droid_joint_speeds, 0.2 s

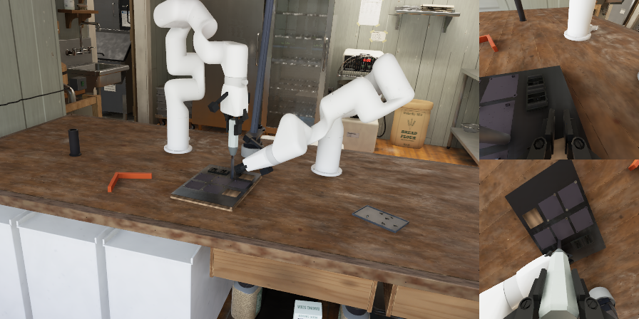R joints 45 -7 5 126 1 60 83, 334 3 218, 0 1 -100, -55 -84 -1, 34. L joints 128 -54 -104 159 46 7 -137, 266 22 42, -26 -80 -54, -95 31 0, 12. Camera 1652 373 604, -91 -24 -35, -27 96 5

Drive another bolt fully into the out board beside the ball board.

[0.00, 0.01, 0.00, 0.02, 0.00, -0.03, 0.00, 1.00, 0.00, 0.00, 0.00, 0.00, 0.00, 0.00, 0.00, 0.87]
